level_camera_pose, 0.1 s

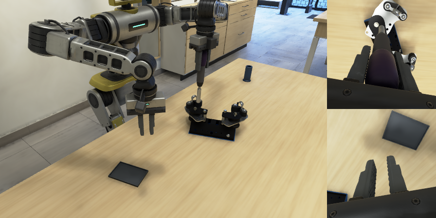R -53 458 639, 0 100 0, -99 0 -16, 18. L 148 356 922, -1 100 0, 76 1 65, 35. Base. Camera 638, 0 51 86, 100 0 0
R487615410500600500401500484018 L537589480499600500576501565035 B500500500

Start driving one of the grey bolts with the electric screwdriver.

R487614410 L537591480500600500577500564025
